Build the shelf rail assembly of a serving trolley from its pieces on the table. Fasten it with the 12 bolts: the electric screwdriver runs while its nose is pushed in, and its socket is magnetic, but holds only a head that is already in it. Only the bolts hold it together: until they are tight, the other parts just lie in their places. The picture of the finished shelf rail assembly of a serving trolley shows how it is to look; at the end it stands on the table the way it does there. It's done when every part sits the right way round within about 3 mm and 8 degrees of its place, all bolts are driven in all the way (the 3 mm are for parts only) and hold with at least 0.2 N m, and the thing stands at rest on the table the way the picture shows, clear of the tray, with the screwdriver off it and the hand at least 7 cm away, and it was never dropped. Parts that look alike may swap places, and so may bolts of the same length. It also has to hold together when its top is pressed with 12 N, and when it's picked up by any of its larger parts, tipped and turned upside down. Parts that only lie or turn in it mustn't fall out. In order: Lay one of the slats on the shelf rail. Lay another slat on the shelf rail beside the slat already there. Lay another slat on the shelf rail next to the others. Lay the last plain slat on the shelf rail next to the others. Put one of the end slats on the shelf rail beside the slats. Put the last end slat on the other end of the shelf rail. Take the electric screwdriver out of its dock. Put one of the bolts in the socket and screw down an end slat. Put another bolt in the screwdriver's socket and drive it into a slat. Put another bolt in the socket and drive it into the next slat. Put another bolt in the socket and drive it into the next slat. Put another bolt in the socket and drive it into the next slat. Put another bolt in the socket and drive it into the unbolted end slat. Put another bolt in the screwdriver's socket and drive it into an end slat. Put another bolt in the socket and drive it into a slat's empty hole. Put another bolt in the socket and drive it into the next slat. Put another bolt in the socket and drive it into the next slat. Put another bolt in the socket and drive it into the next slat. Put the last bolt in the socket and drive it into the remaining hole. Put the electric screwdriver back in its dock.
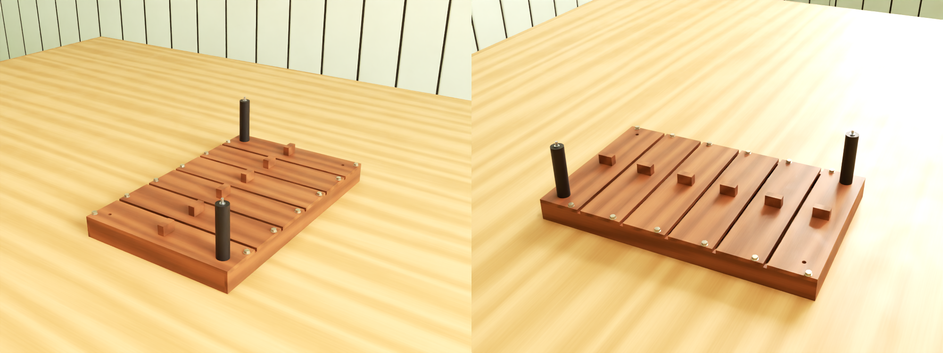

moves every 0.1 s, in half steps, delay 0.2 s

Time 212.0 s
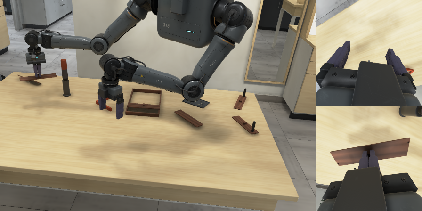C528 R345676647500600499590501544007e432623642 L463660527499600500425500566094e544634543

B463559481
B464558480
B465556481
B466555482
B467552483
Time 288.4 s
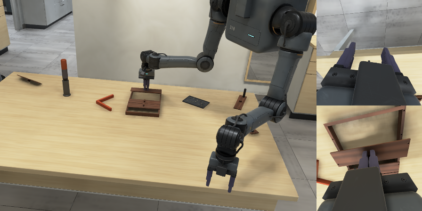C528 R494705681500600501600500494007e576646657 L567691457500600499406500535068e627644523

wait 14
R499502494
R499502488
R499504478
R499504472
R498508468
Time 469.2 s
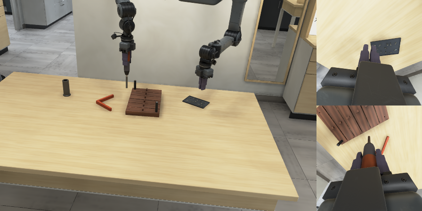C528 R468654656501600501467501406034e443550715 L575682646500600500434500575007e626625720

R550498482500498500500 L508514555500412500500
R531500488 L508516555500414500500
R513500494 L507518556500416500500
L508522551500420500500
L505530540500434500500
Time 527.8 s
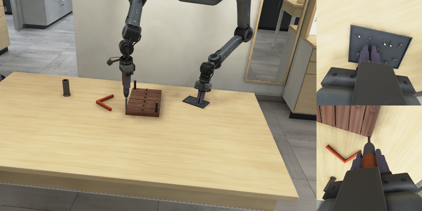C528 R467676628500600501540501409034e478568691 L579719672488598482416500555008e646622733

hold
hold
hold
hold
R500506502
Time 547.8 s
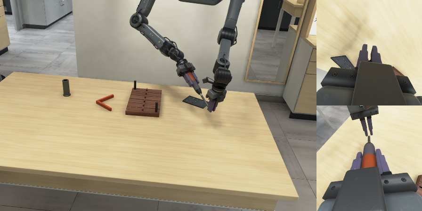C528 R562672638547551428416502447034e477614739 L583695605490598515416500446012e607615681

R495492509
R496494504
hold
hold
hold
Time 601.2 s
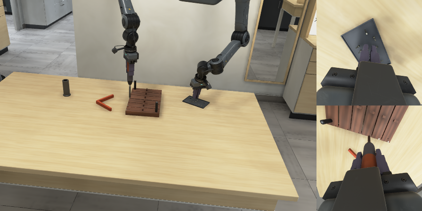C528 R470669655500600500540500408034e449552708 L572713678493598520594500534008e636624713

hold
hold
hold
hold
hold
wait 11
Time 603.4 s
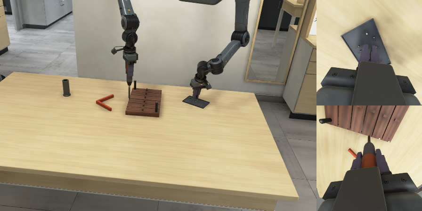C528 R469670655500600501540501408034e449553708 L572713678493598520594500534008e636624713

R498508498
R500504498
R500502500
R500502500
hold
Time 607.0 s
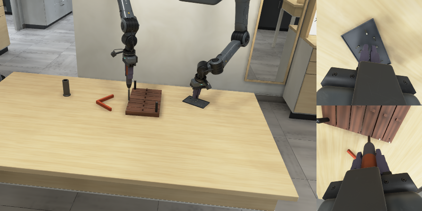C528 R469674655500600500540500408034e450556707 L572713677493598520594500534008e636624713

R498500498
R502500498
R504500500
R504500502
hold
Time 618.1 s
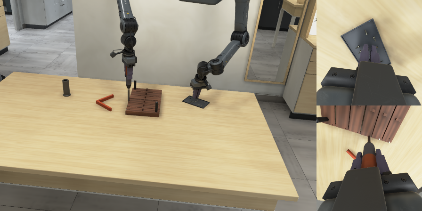C528 R468675654501600500540500408034e450556708 L572713678492597523594500534008e636625713

L498512502529498511500e456502465
R502508502e505500493 L500514504529498511500
L498512504521498510500
L500510502513498507500
L502508504
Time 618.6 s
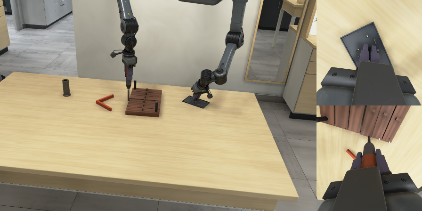C528 R468675654500600500540500409034e450556707 L571717678482588545593500537008e625625705

R500508504 L500504500502500500500
R502508502 L502502502
hold
hold
hold
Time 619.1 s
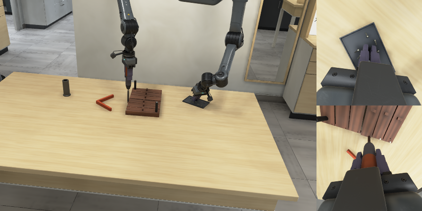C528 R468676655500600501540501408034e451557707 L571718678481585548593500537008e623624700

L502500500500500500492
hold
hold
hold
hold
R504504498
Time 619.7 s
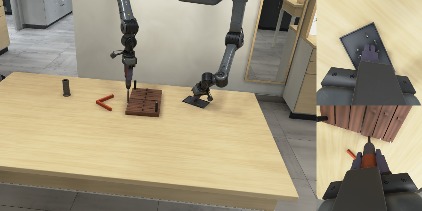C528 R468676655500600501540501408034e451557707 L572718678481585548593500537002e623624700

hold
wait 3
R504504500
hold
hold
R504504500
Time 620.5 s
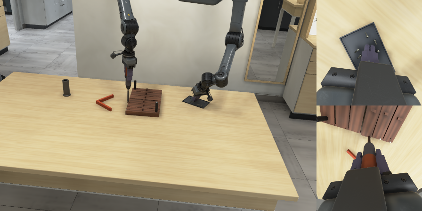C528 R468676655499600501540501408034e451557706 L571718678481585548593500537002e623624700

hold
hold
hold
R504506500
hold
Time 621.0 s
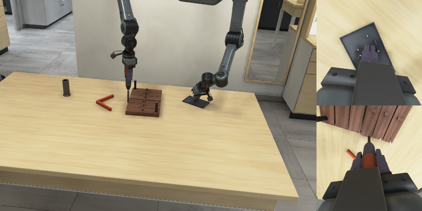C528 R468676655499600500540501408034e451557706 L571718678480585548593500537002e623624700

hold
hold
hold
hold
hold
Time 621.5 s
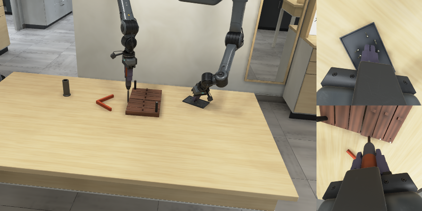C528 R468677655499600501540501408034e451557706 L571718678480585548593500537002e623624700

hold
hold
hold
hold
hold
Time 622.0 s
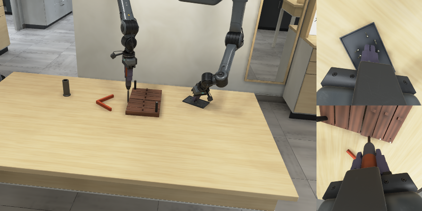C528 R468677655499600501540501408034e451557706 L571718678480585548593500537002e623624700

hold
hold
hold
hold
hold
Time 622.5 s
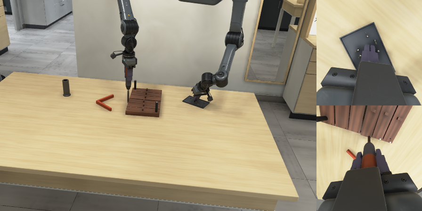C528 R468677655499600501540501408034e451557706 L571718678480585548593500537002e623624700

R506506499
hold
R504506500
hold
hold
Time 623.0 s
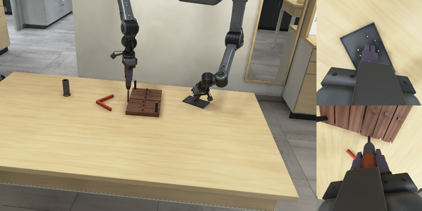C528 R468677655499600501540501408034e451557706 L571718678480585548593500537002e623624700

hold
hold
hold
hold
hold
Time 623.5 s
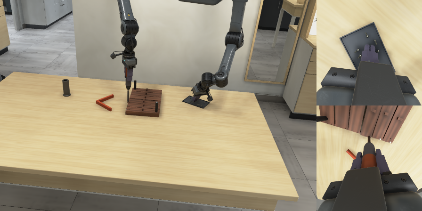C528 R468677655499600501540501408034e451557706 L571718678480585548593500537002e623624700

hold
hold
hold
hold
hold
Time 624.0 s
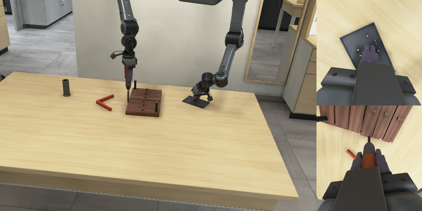C528 R468677655499600501540501408034e451557706 L571718678480585548593500537002e623624700

hold
hold
hold
hold
hold
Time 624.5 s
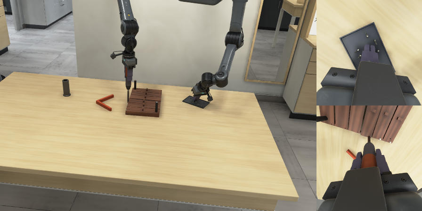C528 R468677655499600501540501408034e451557706 L571718678480585548593500537002e623624700

hold
hold
hold
hold
hold
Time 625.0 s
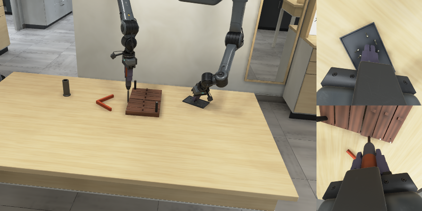C528 R468677655499600501540501408034e451557706 L571718678480585548593500537002e623624700

hold
hold
hold
hold
hold
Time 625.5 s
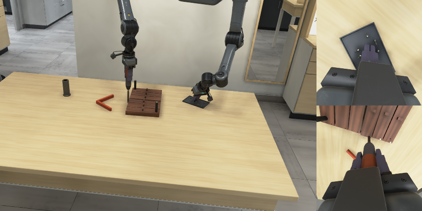C528 R468677655499600501540501408034e451557706 L571718678480585548593500537002e623624700

hold
hold
hold
hold
hold
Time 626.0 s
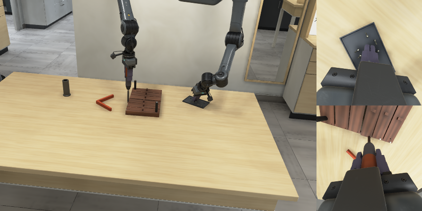C528 R468677655499600501540501408034e451557706 L571718678480585548593500537002e623624700

hold
hold
hold
hold
hold
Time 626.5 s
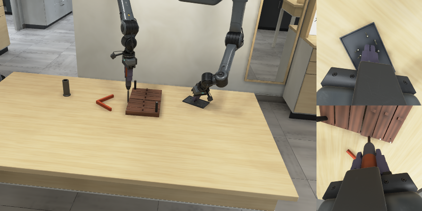C528 R468677654499600501540501408034e451557706 L571718678480585548593500537002e623624700

hold
hold
hold
hold
hold
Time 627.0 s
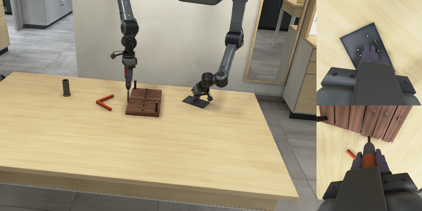C528 R468677655499600501540501408034e451557706 L571718678480585548593500537002e623624700

hold
hold
hold
hold
hold
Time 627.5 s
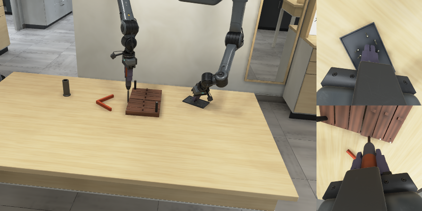C528 R468677655499600501540501408034e451557706 L571718678480585548593500537002e623624700

hold
hold
hold
hold
hold
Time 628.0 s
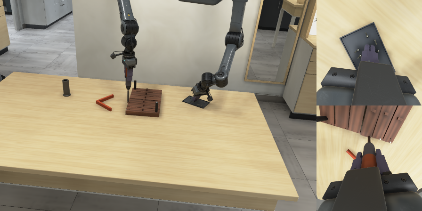C528 R468677655499600501540501408034e451557706 L571718678480585548593500537002e623624700

hold
hold
hold
hold
hold
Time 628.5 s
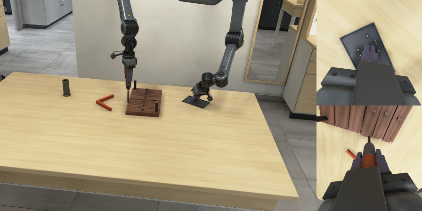C528 R468677655499600501540501408034e451557706 L571718678480585548593500537002e623624700

hold
hold
hold
hold
hold
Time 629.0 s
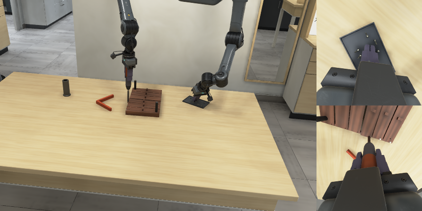C528 R468677655499600501540501408034e451557706 L571718678480585548593500537002e623624700

hold
hold
hold
hold
hold
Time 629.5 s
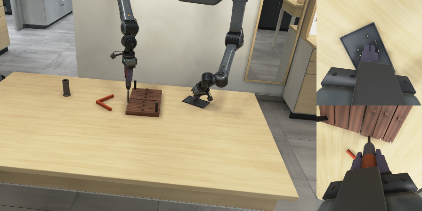C528 R468677654499600501540501408034e451557706 L571718678480585548593500537002e623624700

hold
hold
hold
hold
hold
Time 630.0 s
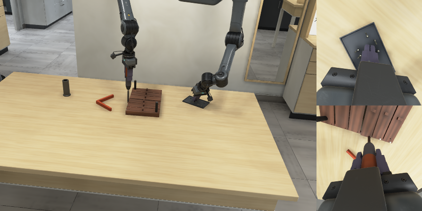C528 R468677655499600501540501408034e451557706 L571718678480585548593500537002e623624700

hold
hold
hold
hold
hold
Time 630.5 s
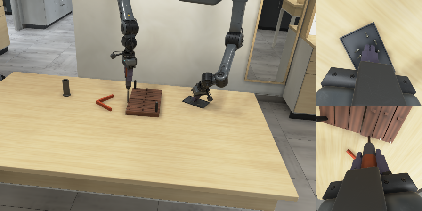C528 R468677655499600501540501408034e451557706 L571718678480585548593500537002e623624700

hold
hold
hold
hold
hold
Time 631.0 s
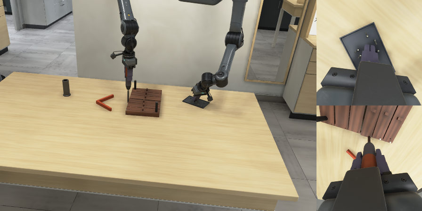C528 R468677655499600501540501408034e451557706 L571718678480585548593500537002e623624700

hold
hold
hold
hold
hold
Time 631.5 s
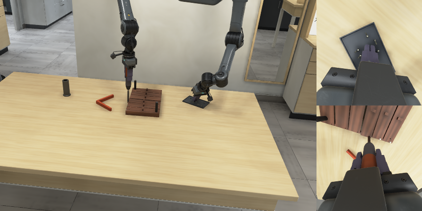C528 R468677655500600501540501408034e451557706 L571718678480585548593500537002e623624700

hold
hold
hold
hold
hold
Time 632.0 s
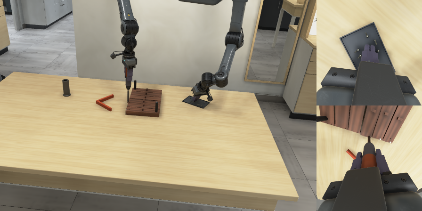C528 R468677655499600501540501408034e451557706 L571718678480585548593500537002e623624700

hold
hold
hold
hold
hold
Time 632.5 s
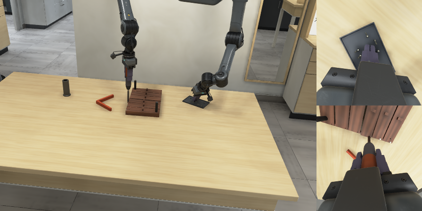C528 R468677655500600501540501408034e451557706 L571718678480585548593500537002e623624700

hold
hold
hold
hold
hold
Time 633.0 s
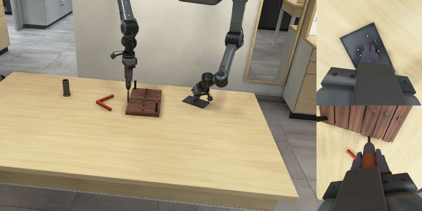C528 R468677655499600501540501408034e451557706 L571718678480585548593500537002e623624700

hold
hold
hold
hold
hold
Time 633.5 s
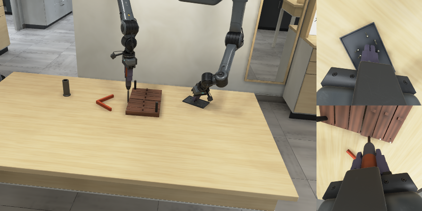C528 R468677655499600501540501408034e451557706 L571718678480585548593500537002e623624700

hold
hold
hold
hold
hold
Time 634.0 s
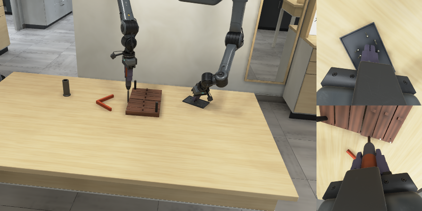C528 R468677655499600501540501408034e451557706 L571718678480585548593500537002e623624700

hold
hold
hold
hold
hold
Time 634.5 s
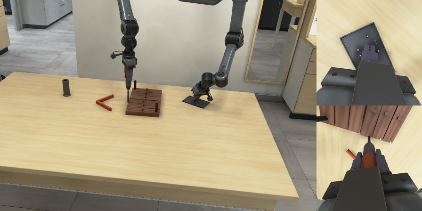C528 R468677655499600501540501408034e451557706 L571718678480585548593500537002e623624700

hold
hold
hold
hold
hold
